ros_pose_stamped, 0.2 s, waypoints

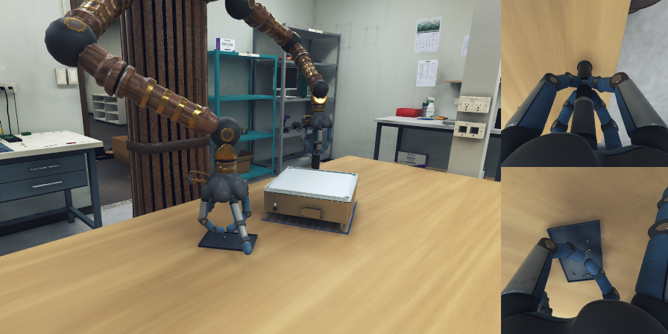R 552 -264 782, -1 0 -100, 35 94 0, 6, tips 0 -13 163, 146 0 157, 0 12 163, -146 0 157. L 335 511 880, 1 1 -100, -71 -70 -1, 23, tips 0 21 178, 21 0 178, 0 -22 178, -22 0 178. Base. Camera 1210 -852 1198, -67 70 -25, 72 69 1
right_pose: {position: {x: 0.5525, y: -0.2639, z: 0.7818}, orientation: {x: -0.177, y: -0.984, z: 0.000, w: 0.003}}
right_gripper: {position: 0.0058}
right_thumb: {thumb_x: 0.0000, thumb_y: -0.0129, thumb_z: 0.1633}
right_index: {index_x: 0.1462, index_y: 0.0000, index_z: 0.1574}
right_middle: {middle_x: 0.0000, middle_y: 0.0125, middle_z: 0.1629}
right_ring: {ring_x: -0.1460, ring_y: 0.0004, ring_z: 0.1575}
left_pose: {position: {x: 0.3349, y: 0.5109, z: 0.8799}, orientation: {x: -0.922, y: 0.388, z: -0.001, w: 0.007}}
left_gripper: {position: 0.0230}
left_thumb: {thumb_x: 0.0000, thumb_y: 0.0206, thumb_z: 0.1779}
left_index: {index_x: 0.0209, index_y: 0.0000, index_z: 0.1782}
left_middle: {middle_x: 0.0000, middle_y: -0.0219, middle_z: 0.1781}
left_ring: {ring_x: -0.0217, ring_y: -0.0001, ring_z: 0.1784}
base: {forward: 0.0000, left: 0.0000, turn_left: 0.000}

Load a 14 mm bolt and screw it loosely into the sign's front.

right_pose: {position: {x: 0.5479, y: -0.2617, z: 0.7627}, orientation: {x: -0.181, y: -0.983, z: 0.003, w: -0.001}}
right_gripper: {position: 0.0062}
right_thumb: {thumb_x: 0.0000, thumb_y: -0.0132, thumb_z: 0.1634}
right_index: {index_x: 0.1456, index_y: 0.0000, index_z: 0.1573}
right_middle: {middle_x: 0.0000, middle_y: 0.0128, middle_z: 0.1631}
right_ring: {ring_x: -0.1460, ring_y: 0.0004, ring_z: 0.1576}
left_pose: {position: {x: 0.3345, y: 0.5109, z: 0.8776}, orientation: {x: -0.922, y: 0.386, z: 0.001, w: 0.000}}
left_gripper: {position: 0.0080}
left_thumb: {thumb_x: 0.0000, thumb_y: -0.0032, thumb_z: 0.1622}
left_index: {index_x: -0.0131, index_y: 0.0001, index_z: 0.1542}
left_middle: {middle_x: -0.0018, middle_y: 0.0121, middle_z: 0.1541}
left_ring: {ring_x: 0.0133, ring_y: 0.0017, ring_z: 0.1533}
base: {forward: -0.0001, left: 0.0000, turn_left: 0.000}
